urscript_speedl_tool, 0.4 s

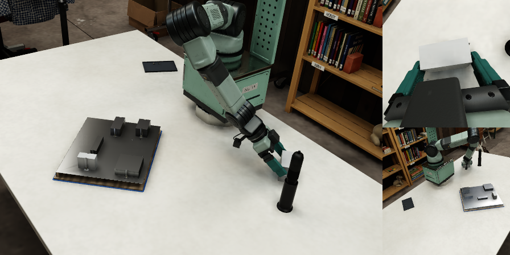R 357 883 1111, 69 71 -14, -20 0 -98, 94. Camera 1687, 4 57 82, 100 -7 0

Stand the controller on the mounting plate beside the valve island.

speedl(in_tool([0.007, 0.000, -0.009, 0.00, 0.00, 0.00]), a=5)
rq_move(45)
